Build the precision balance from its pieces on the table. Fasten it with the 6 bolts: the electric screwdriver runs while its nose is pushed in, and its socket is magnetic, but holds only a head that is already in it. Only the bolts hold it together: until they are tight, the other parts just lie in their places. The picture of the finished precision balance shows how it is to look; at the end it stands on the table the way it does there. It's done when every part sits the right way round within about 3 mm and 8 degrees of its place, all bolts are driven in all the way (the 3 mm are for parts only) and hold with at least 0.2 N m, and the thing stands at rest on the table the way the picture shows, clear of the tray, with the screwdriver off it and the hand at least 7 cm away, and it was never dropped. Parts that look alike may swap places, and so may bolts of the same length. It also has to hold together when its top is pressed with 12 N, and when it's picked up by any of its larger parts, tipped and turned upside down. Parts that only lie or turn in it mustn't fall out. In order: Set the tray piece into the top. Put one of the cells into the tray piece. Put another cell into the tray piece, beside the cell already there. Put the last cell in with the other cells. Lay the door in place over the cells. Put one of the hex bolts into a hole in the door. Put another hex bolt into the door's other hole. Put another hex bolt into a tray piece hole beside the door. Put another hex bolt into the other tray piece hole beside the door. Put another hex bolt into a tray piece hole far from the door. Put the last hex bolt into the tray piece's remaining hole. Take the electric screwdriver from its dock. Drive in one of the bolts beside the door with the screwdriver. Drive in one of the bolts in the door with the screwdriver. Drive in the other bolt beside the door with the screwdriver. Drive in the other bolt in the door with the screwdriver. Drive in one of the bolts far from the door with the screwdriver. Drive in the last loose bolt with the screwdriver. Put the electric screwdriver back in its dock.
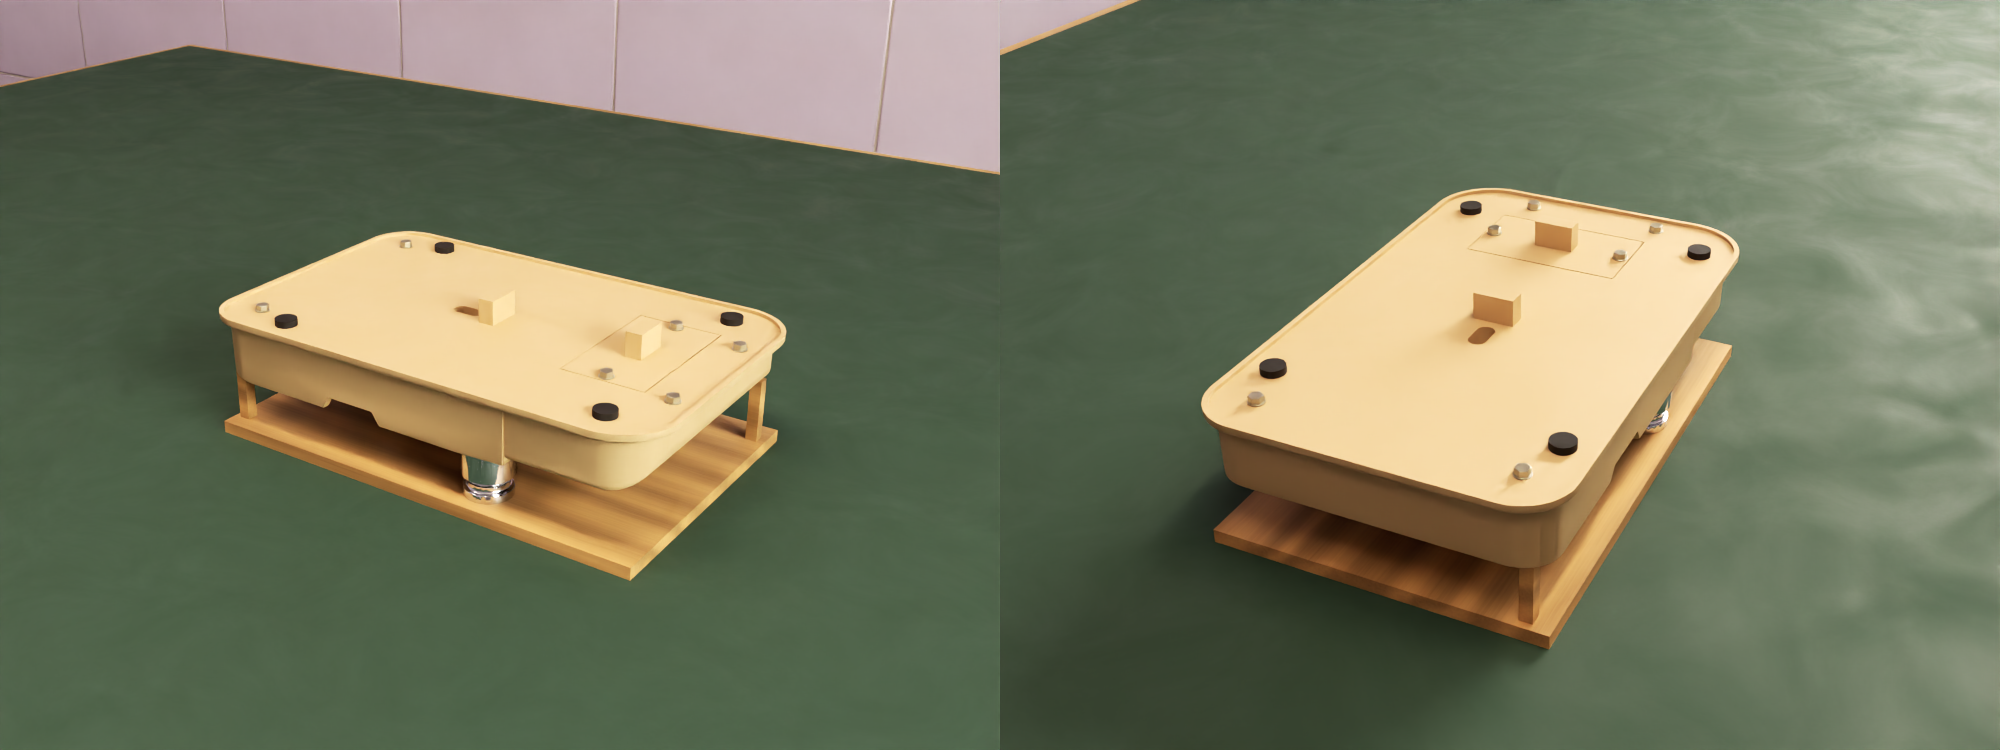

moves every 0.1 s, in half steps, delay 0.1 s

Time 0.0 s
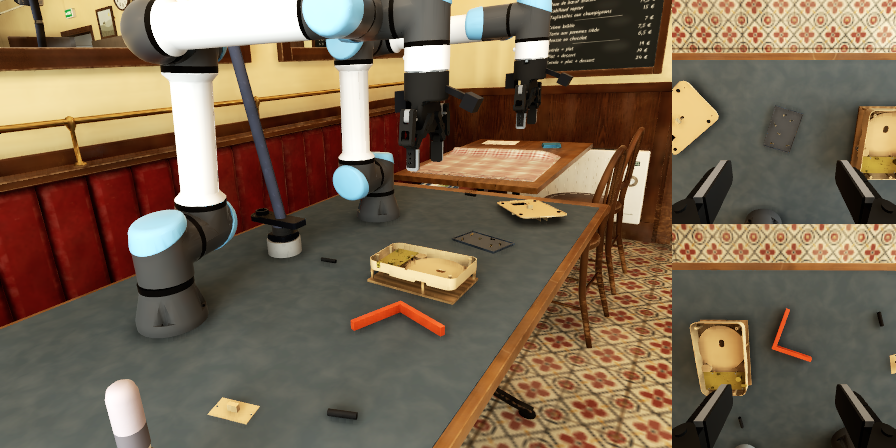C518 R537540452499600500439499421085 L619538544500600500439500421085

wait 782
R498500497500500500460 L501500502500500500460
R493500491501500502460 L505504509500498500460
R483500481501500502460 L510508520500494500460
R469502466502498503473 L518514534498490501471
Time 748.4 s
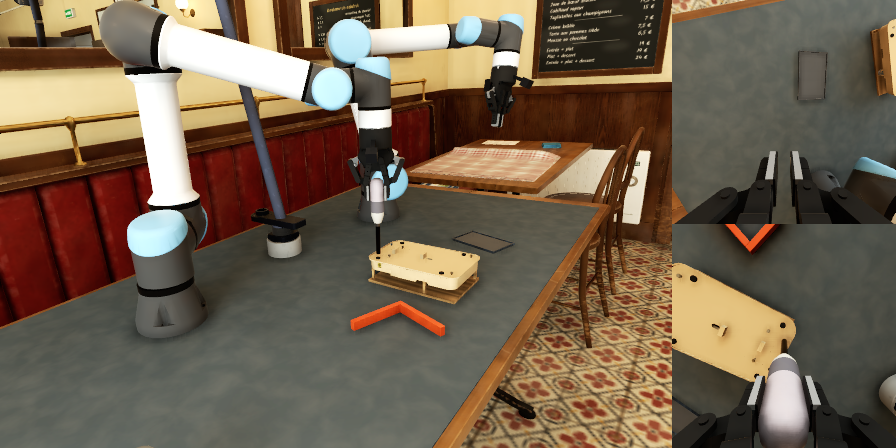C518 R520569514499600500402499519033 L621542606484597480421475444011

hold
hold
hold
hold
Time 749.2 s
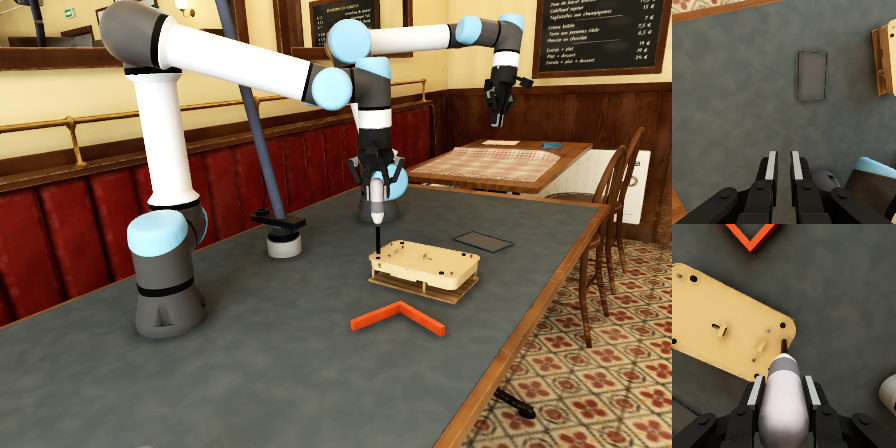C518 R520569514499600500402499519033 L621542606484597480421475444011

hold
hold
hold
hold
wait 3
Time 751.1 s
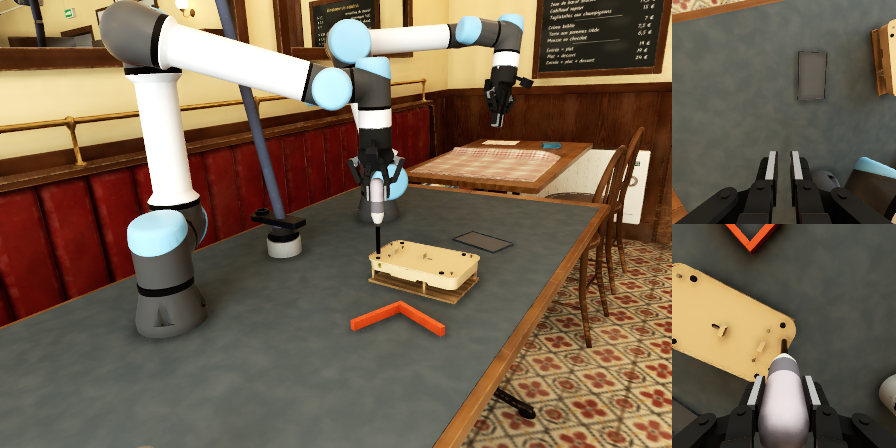C518 R520569514499600500402499519033 L621542606484597480421475444011

hold
hold
hold
hold
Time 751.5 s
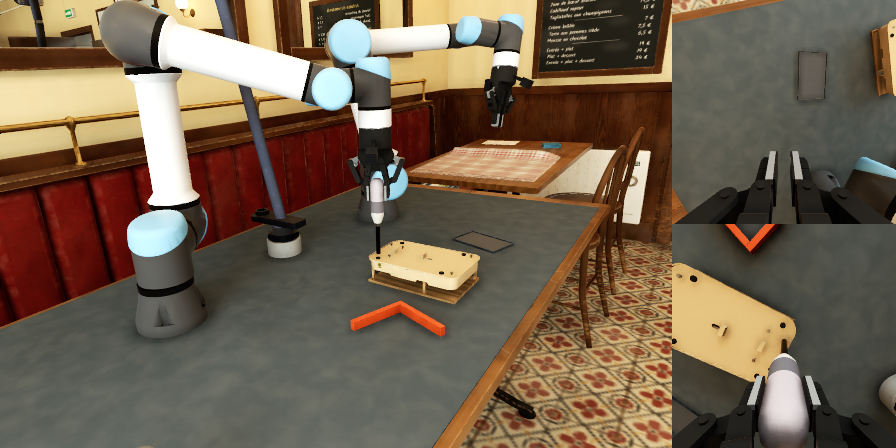C518 R520569514499600500402499519033 L621542606484597480421475444011

hold
hold
hold
hold
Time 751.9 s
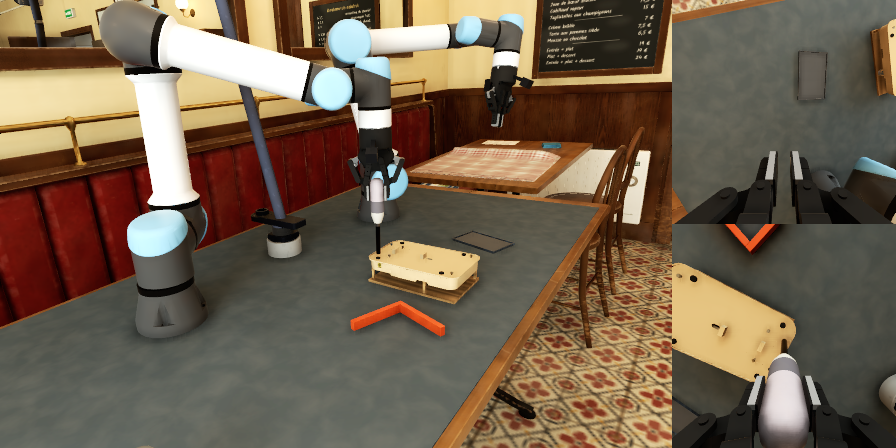C518 R520569514499600500402499519033 L621542606484597480421475444011

hold
hold
hold
hold
hold
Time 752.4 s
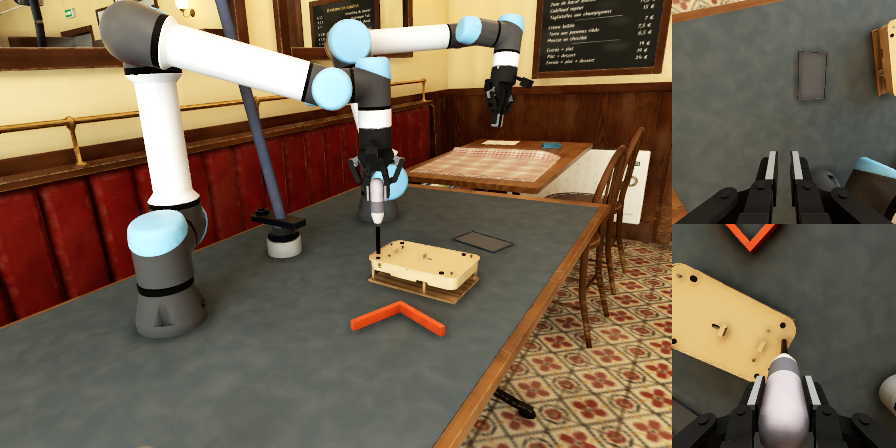C518 R520569514499600500402499519033 L621542606484597480421475444011

hold
hold
hold
hold
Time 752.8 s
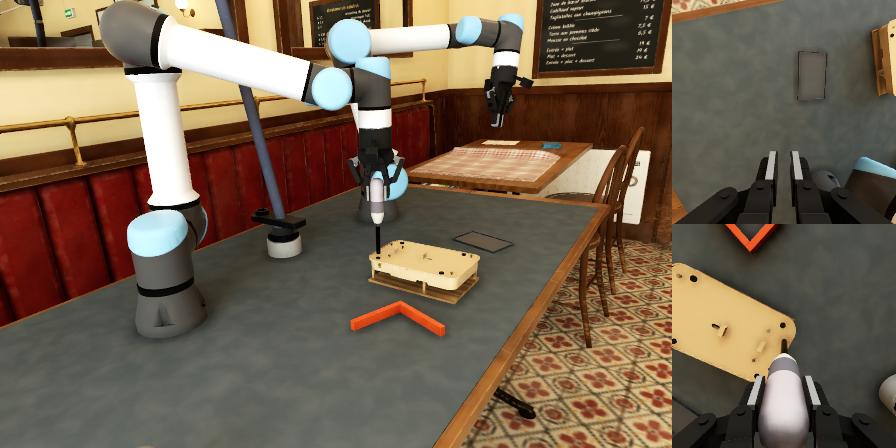C518 R520569514499600500402499519033 L621542606484597480421475444011

hold
hold
hold
hold
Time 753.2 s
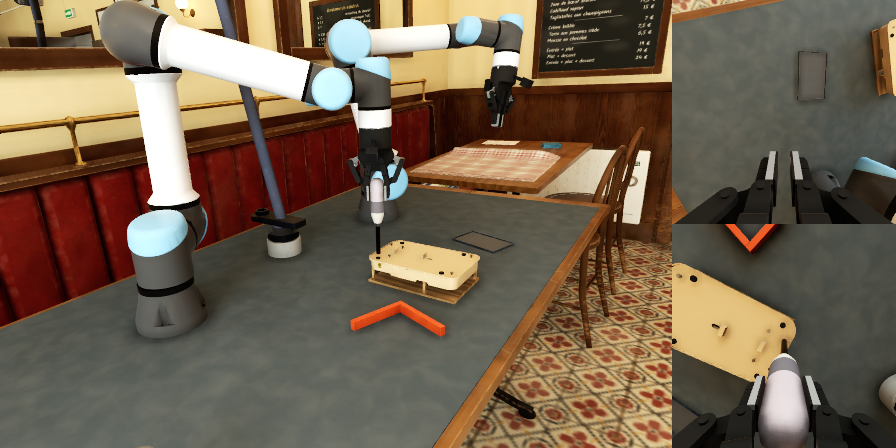C518 R520569514499600500402499519033 L621542606484597480421475444011

hold
hold
hold
hold
hold
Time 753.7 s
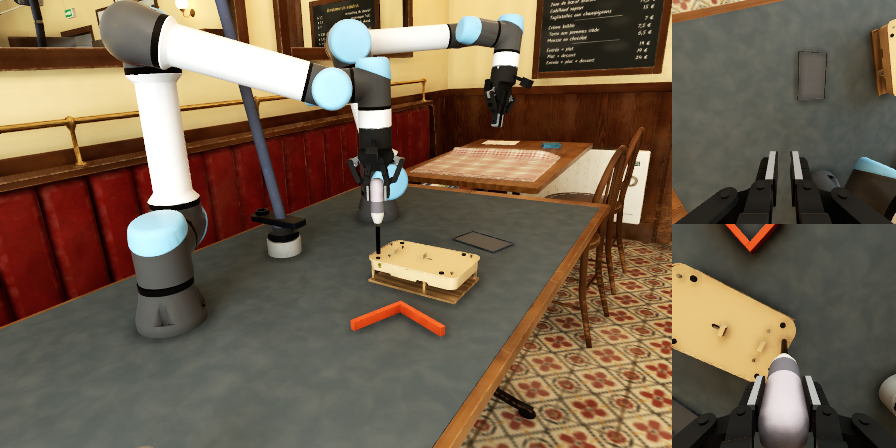C518 R520569514499600500402499519033 L621542606484597480421475444011

hold
hold
hold
hold
hold
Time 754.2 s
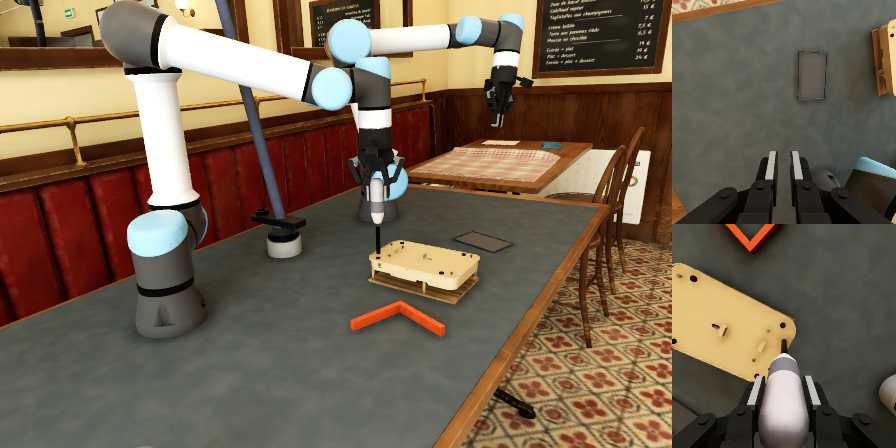C518 R520569514499600500402499519033 L621542606484597480421475444011

hold
hold
hold
hold
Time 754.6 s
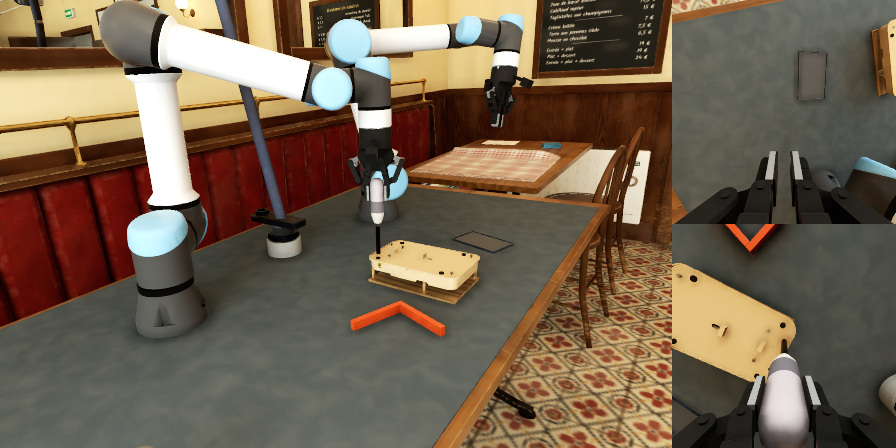C518 R520569514499600500402499519033 L621542606484597480421475444011

hold
hold
hold
hold
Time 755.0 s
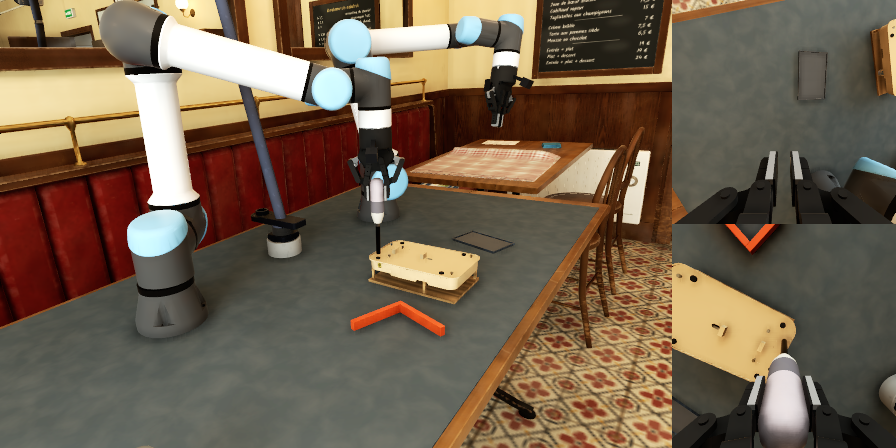C518 R520569514499600500402499519033 L621542606484597480421475444011

hold
hold
hold
hold
